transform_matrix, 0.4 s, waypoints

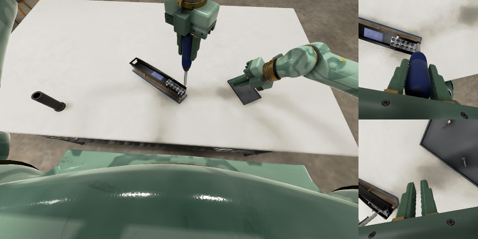R 507 -211 72, 25 52 -82, -30 -76 -57, 10. L 479 0 231, 0 0 -100, -50 -86 0, 32. Base. Camera 164 4 490, 36 2 -93, 7 -100 0
right matrix: 0.919 -0.304 0.252 0.507 -0.394 -0.761 0.516 -0.211 0.035 -0.573 -0.819 0.072; gripper: 0.010
left matrix: 0.865 -0.502 0.003 0.479 -0.502 -0.865 0.001 0.000 0.002 -0.002 -1.000 0.231; gripper: 0.032
base: 0.000 0.000 0.000

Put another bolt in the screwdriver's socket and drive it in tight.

right matrix: 0.506 -0.857 0.099 0.513 -0.854 -0.481 0.199 -0.264 -0.123 -0.185 -0.975 0.055
left matrix: 0.865 -0.502 0.003 0.479 -0.502 -0.865 0.001 -0.001 0.002 -0.002 -1.000 0.232; gripper: 0.000
